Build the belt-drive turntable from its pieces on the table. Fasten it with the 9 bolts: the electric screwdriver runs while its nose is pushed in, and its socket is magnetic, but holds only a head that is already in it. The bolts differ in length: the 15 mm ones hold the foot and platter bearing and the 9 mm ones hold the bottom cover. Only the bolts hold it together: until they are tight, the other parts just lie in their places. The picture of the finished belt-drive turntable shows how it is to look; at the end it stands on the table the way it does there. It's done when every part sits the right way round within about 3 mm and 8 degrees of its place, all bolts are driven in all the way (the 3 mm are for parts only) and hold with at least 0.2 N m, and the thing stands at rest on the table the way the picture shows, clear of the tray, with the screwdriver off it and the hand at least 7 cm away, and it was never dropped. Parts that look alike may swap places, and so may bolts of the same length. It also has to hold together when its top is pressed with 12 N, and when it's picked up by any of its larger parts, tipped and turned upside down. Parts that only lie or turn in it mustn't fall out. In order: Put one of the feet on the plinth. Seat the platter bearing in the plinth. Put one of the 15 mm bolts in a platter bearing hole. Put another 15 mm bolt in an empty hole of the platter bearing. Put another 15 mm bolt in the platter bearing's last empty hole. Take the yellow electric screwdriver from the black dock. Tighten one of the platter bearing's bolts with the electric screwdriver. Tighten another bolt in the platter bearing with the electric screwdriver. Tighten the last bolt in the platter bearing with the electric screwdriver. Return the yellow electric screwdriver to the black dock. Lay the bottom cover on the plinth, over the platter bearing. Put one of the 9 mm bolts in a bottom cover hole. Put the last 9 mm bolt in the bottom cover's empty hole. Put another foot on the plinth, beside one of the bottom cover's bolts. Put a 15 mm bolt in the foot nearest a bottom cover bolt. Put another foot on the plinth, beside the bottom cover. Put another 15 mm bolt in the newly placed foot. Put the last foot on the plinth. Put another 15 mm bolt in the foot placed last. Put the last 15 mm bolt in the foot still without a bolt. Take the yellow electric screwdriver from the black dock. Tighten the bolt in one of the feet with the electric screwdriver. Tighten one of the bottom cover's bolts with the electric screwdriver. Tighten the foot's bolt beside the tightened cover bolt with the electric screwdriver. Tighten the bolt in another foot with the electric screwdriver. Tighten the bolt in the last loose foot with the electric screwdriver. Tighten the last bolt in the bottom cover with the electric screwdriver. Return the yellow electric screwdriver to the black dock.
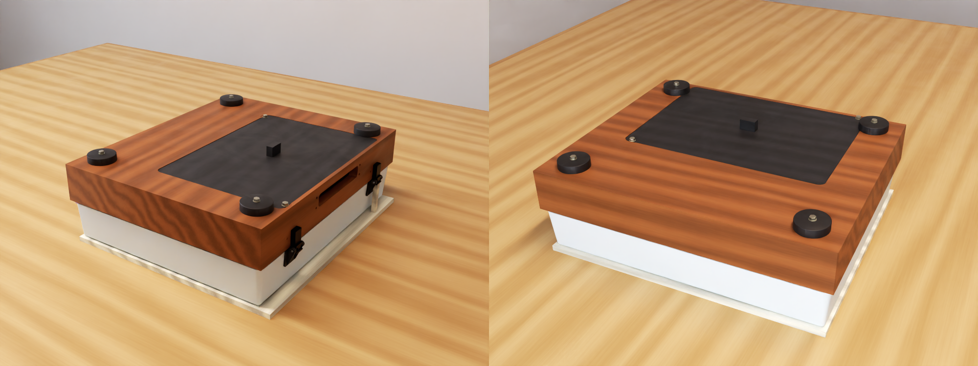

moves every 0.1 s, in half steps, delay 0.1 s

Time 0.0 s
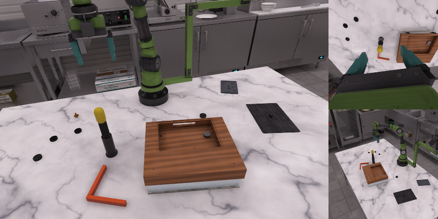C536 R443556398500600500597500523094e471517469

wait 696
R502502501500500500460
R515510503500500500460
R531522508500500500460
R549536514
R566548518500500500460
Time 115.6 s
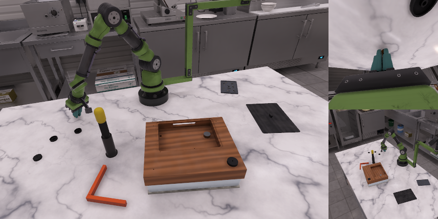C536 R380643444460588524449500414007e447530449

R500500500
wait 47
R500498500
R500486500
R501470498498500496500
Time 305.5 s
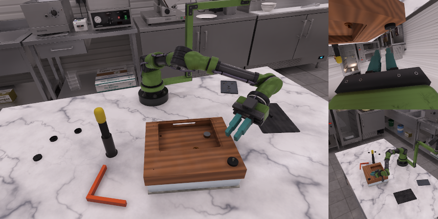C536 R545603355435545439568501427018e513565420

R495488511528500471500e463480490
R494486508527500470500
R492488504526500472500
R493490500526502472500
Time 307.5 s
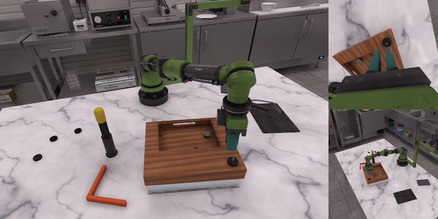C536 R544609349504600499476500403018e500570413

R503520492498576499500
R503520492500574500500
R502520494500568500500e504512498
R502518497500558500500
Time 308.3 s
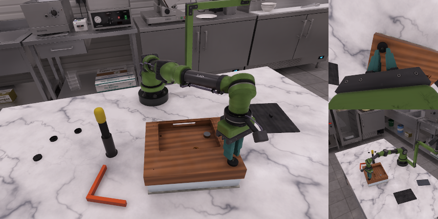C536 R545616348502600495413500451018e498572411

R500502500500500500500
hold
hold
hold
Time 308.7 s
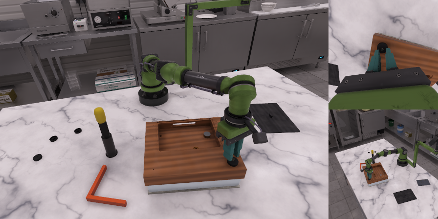C536 R545617347502600495412500452018e498573411

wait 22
R500502500
R500506503
R499508502
R498508499
R498506499
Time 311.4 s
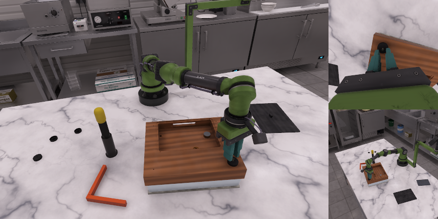C536 R545618348502600495412500452018e497573411

hold
hold
R500500500500500500493
hold
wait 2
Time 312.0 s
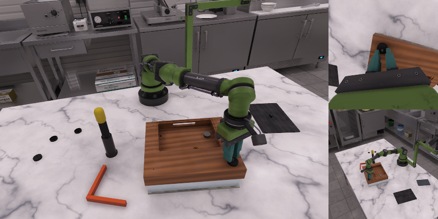C536 R545619348502600495412500452018e497573411

hold
R500500500500500500496
hold
R500500500500500500497
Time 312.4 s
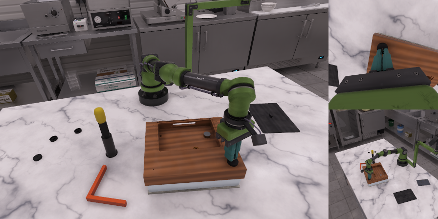C536 R545619348502600495412500452007e497573411

hold
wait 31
R500494500
R500484500
R497478508500502500500
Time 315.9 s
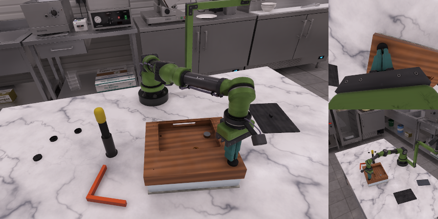C536 R545618348502600495412500452006e497573411

R491476516500508500500
R478478524500522500500
R465482534502542501500
R452488542502558501500
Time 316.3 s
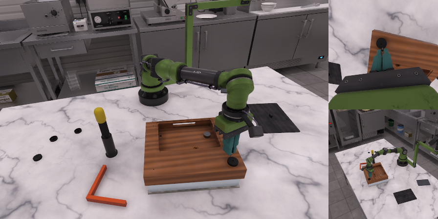C536 R543614351502600495409499459006e491569411

R444494546503568500500
R442500552503572500500e421452520
R446504557503572500500
R458510554503568500500
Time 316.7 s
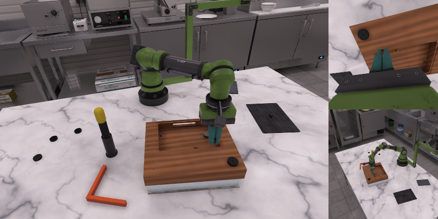C536 R532612360499600495400499504006e474558414

R469520542503558500500
R483536527503540500500
R492552511e488514493
R498550503
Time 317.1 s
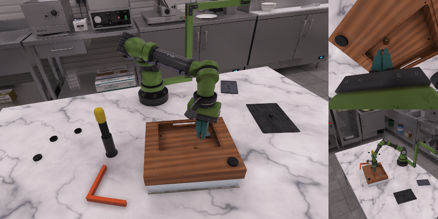C536 R526615369498600497409500542006e466551419

R500536500
R500520500
hold
hold
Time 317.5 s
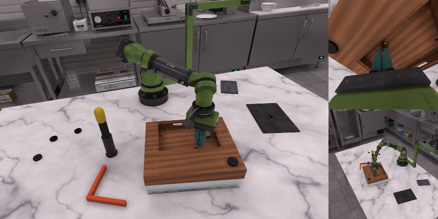C536 R525625370498600498411499546006e465554417

hold
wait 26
R500502500499500502500
R497504500499500504500
R497504500501500506500
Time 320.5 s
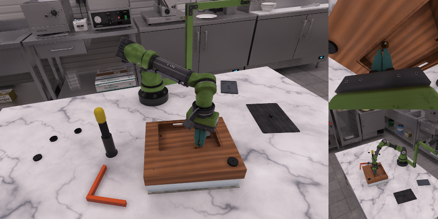C536 R525625370498600497411499545006e465554417

R498504499501500506500
R501506498499500504500
hold
R500506500
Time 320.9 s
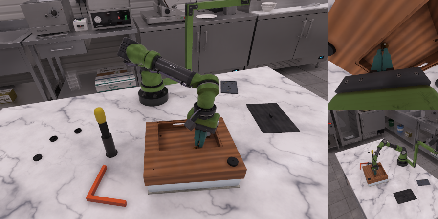C536 R525626369494600497411496545006e467554416

R500506500
hold
R500502500
hold
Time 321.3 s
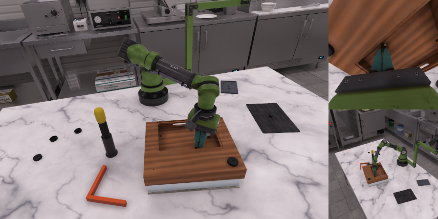C536 R525627369494600497411496545006e467555416

hold
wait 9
R500500500500500500507
hold
hold
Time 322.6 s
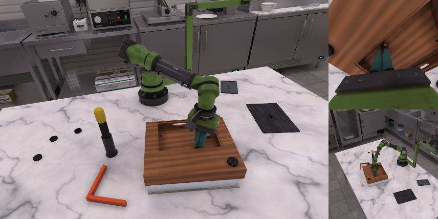C536 R525627369494600497411496545006e467555416

hold
hold
hold
hold
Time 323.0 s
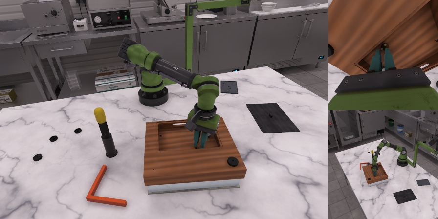C536 R525627369494600497411496545013e467555416

hold
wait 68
R500496500
R500482500
R500464500
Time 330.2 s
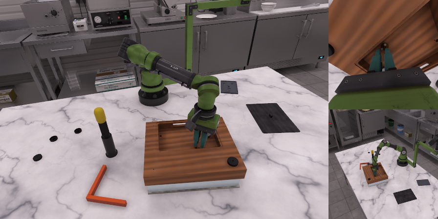C536 R525627369494600497411496545013e467554416

R500452503500496500500e500484510
R502452511500488500500
R510464534500472500500
R518478560502456501500
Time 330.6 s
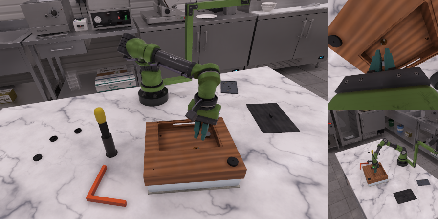C536 R525617371494600497408496540013e467551418

R526490583503450500500e478486514
R531498597503450500500
R533502601501450498500
R535504602504452498500e494494505
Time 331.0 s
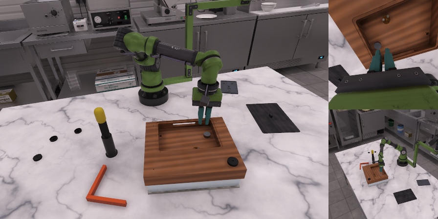C536 R531615389495600496400496504013e463547422

R539508603504454498500
R542512602503454500500e515504493
R543514601503454500500
R543516598503454500500
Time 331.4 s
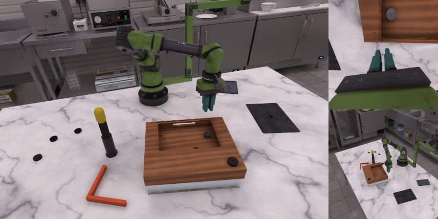C536 R539617411498600496405497470013e464546423

R545516595503456500500e542510486
R546514593503456500500
R549514595503456500500e561514488
R551516596503456500500
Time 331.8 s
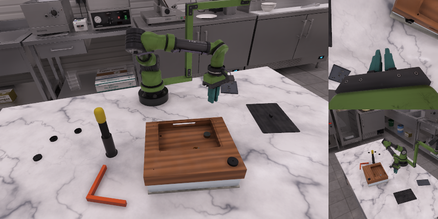C536 R548620429499600497417497444013e473547420

R552516595503456500500e579518493
R552518592503456500500
R555518592503456500500
R553518593503456500500e592526510
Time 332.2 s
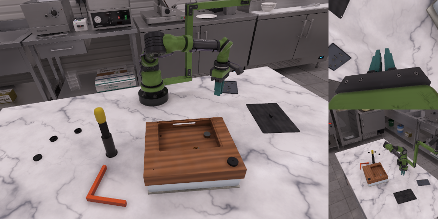C536 R558623449499600498440498420013e489551419

R552518592502456501500
R551518589502456501500
R552516588503456500500e589532530
R552516588503456500500
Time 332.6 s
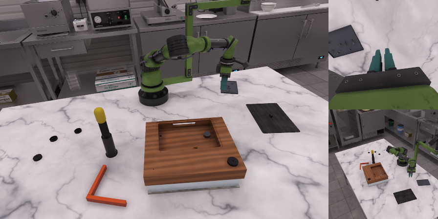C536 R571628471499600499473498404013e509555423

R551518589502454501500e587540544
R550518591502454501500
R552520592500452500500
R552520592501452498500e575544564
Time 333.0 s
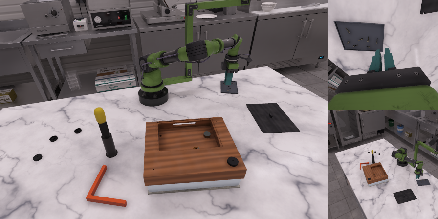C536 R581631488498600499502499400013e528563433

R550526588501452498500
R544530579501456498500
R533532556501468498500
R521532535501482498500
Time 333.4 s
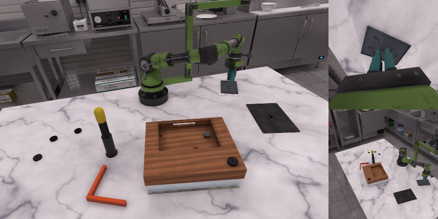C536 R592637508498600499539500408013e543572447

R513528517501492498500e513530512
R504522505
hold
R500504500
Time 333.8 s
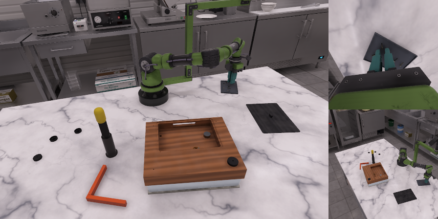C536 R594643511498600499545500410013e546578451

hold
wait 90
R500504500500504500500
R500506500500506500500
R499506502500508500500
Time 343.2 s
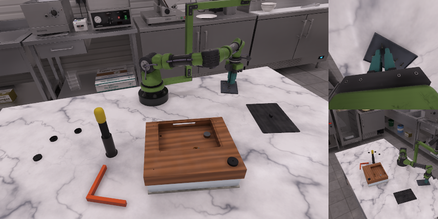C536 R594643511499600499544500410013e546578451

R499506502
R499506502
R500506500
R500508500
